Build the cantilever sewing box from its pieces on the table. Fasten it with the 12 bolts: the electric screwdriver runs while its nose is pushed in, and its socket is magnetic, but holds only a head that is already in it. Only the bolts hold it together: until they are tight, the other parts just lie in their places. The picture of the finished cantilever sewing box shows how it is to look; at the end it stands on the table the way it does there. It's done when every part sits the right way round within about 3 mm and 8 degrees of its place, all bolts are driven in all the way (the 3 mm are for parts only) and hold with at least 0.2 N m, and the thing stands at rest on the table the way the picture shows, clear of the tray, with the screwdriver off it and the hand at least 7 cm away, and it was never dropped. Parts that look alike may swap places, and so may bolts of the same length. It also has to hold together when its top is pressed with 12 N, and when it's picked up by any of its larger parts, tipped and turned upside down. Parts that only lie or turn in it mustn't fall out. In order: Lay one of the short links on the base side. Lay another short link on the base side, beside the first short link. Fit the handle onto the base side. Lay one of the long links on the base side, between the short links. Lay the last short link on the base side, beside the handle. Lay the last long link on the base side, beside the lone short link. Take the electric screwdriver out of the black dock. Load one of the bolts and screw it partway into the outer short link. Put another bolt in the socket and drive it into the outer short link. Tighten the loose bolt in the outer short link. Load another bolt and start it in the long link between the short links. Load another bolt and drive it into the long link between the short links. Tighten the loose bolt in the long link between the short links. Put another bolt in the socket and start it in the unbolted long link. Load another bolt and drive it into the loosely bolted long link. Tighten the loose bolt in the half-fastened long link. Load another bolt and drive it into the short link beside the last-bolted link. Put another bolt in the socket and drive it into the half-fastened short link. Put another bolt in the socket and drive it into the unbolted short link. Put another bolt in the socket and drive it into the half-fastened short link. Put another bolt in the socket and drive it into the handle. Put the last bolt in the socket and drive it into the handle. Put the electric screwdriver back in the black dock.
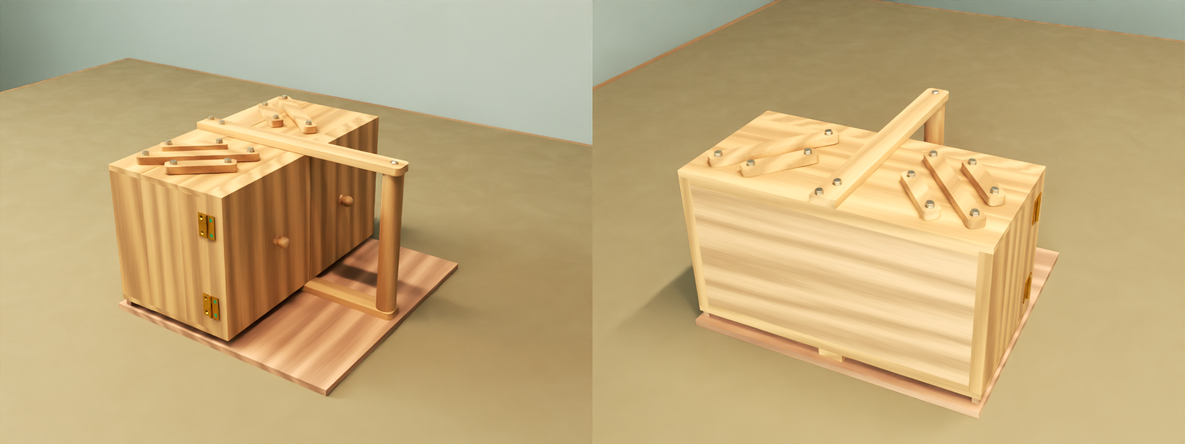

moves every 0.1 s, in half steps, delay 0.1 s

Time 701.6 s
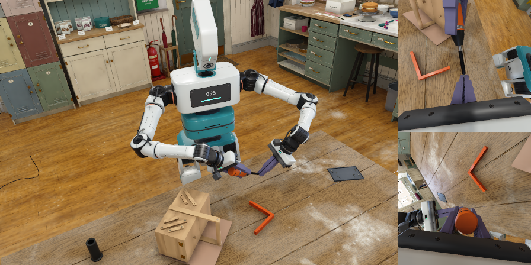C532 R535721510565570530424560525037e425686525 L553738528442581506460465585002e620684594

L489492494
L488490492
L489490494
L496494498
L504500504
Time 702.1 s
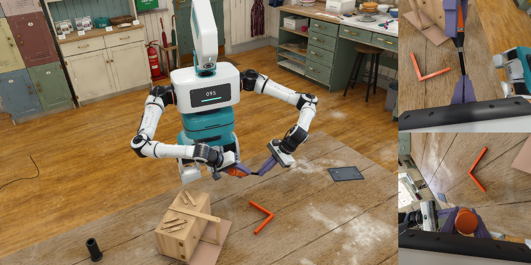C532 R535721510565570530424560525037e425686525 L552737527443582507460465585002e620684593

L503500503
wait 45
L499498499499500501518
L499500499
hold
hold
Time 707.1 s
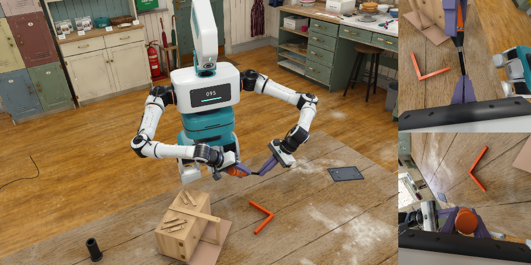C532 R535721510565570530424560525037e425686525 L553738528442581506460465585002e620684594

hold
hold
hold
L511502506
L527504516
L547508523503496497500
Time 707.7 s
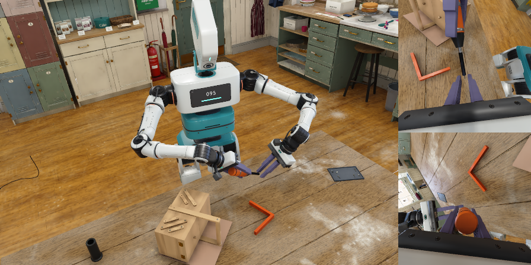C532 R535722511565570530424560525037e426686525 L554738528442581506460465585020e621684596

L561512526506492495500
R495486497494500502500 L574514526509486489500e520480538
R485468492487496506500 L586514528512480484500
R477448486478492509500 L593512529514474482500
R470434481471488512500 L599516533514472482500
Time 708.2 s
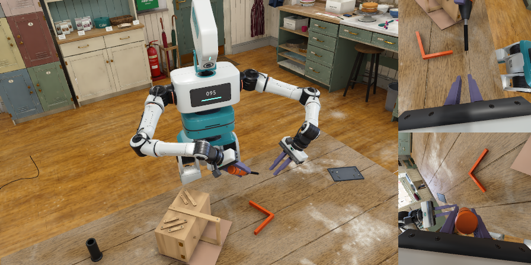C532 R533717510562574526422559519037e425681524 L574741536449586505446463576020e627680607

R458430473468486518500 L602516530512472481500
R443440463466486519500 L602516527511472479503
R430452458466484519500 L601514526511472479500
R423462453468482521500 L599514527512472481500
R418472450469482522500 L600514528510470481500
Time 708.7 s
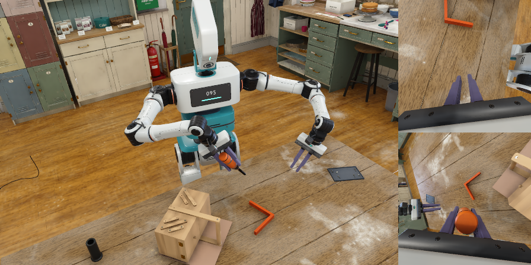C532 R519701500546588508412547490037e421665523 L602746544464593503422468554020e630676617

R412480450469484522500 L599514530507470481503
R407482449470482524500 L596514530507470481496
R404482449473482527500 L596514530507470481495
R409480449473482527500 L600514528505470482500
R418474453474482525500 L601514526504468480506
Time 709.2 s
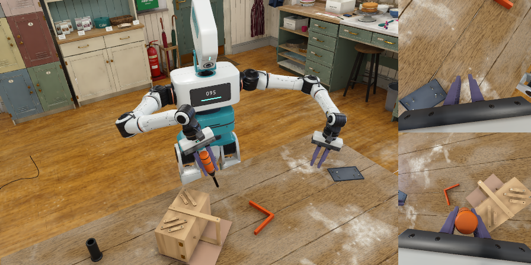C532 R494696486525596488408520465037e413657526 L629750552479598502406480526018e631674625

R434482462482486522500 L598514525502468482500
R455498473486490515500 L595516525501470483500
R473512484492494509500 L591518524501472483500
R490518495 L581522522499476484500
R500514500 L560530516499482487503
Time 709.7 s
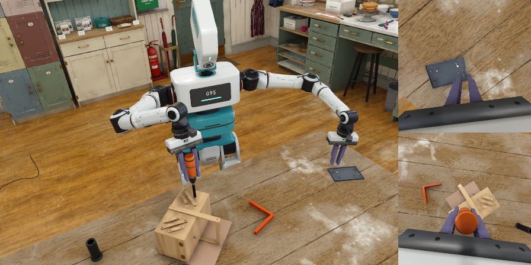C532 R480696478513596476411500454037e409656527 L656754559495600500400495497018e631673628

R500506500 L536538513500488492500
R500500500 L515538508499494496496
L505528503e499500496
L501516501
hold
